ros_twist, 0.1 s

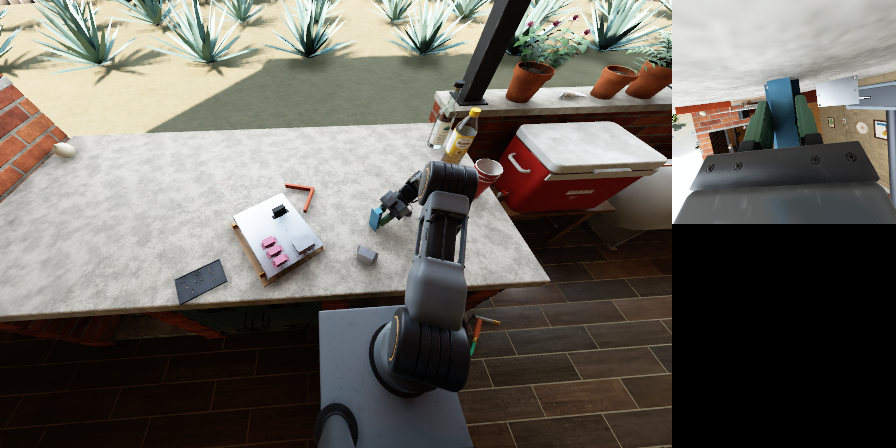R 513 -35 42, -34 73 -59, -91 -42 0, 29. Base. Head -4 54. Camera 13 161 716, 59 -4 -81, -7 -100 0

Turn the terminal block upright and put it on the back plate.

twist: {linear: {x: 0.000, y: 0.000, z: 0.000}, angular: {x: 0.00, y: 0.00, z: 0.00}}
gripper: {position: 0.000}
cmd_vel: {linear: {x: 0.000, y: 0.000}, angular: {z: 0.00}}
head: {pan: 0.00, tilt: 0.00}
